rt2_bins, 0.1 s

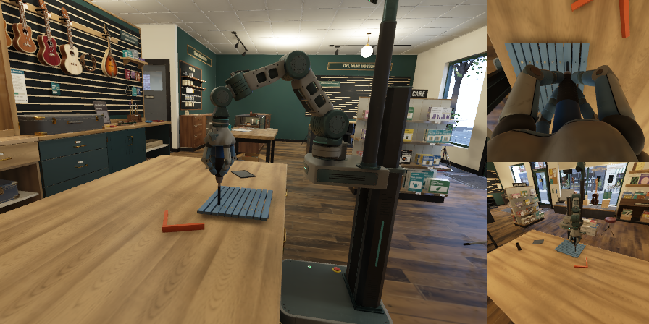R 507 333 167, 0 1 -100, 69 -73 0, 25, tips 0 -23 155, 22 0 156, 0 21 155, -22 0 156. Base. Camera 289 1224 398, 14 -97 -21, -99 -15 4

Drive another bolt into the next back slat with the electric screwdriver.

0 128 128 128 128 128 128 239 128 128 128 128 128 128 128 128 128 128 128 128 128 128 128
